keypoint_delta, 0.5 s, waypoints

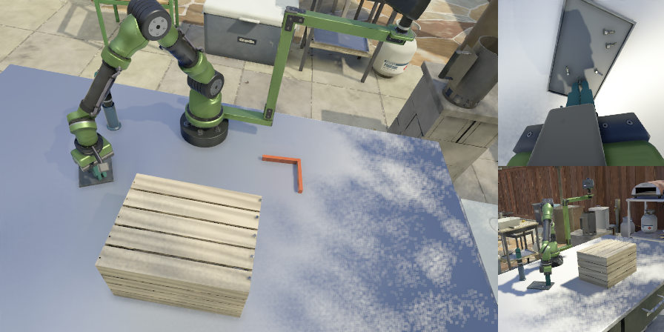R -354 824 598, -4 100 3, 66 0 75, 6. Camera 840, 9 77 63, 99 -12 0

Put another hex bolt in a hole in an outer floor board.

R509396432538467390532476377
